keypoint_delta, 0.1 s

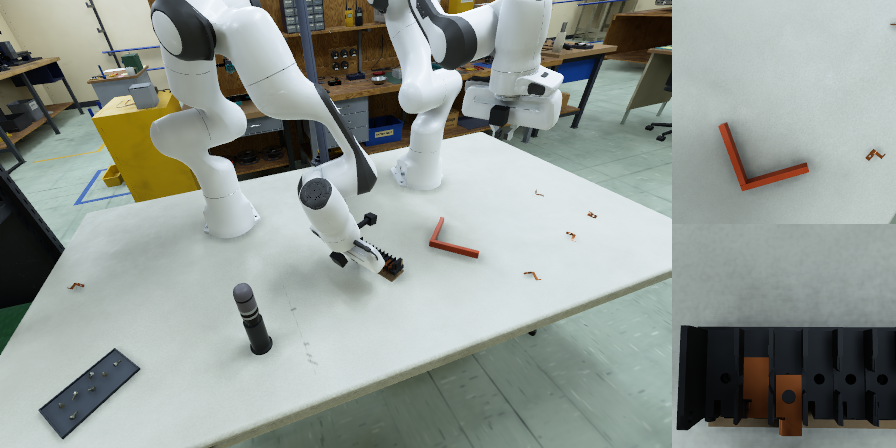R 14 570 626, 27 92 29, 70 2 -71, 6. L 381 290 732, 12 98 12, 70 0 -71, 12. Camera 1360, -4 59 81, 100 7 0

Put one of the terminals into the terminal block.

R521486521461516464467516457 L500500500
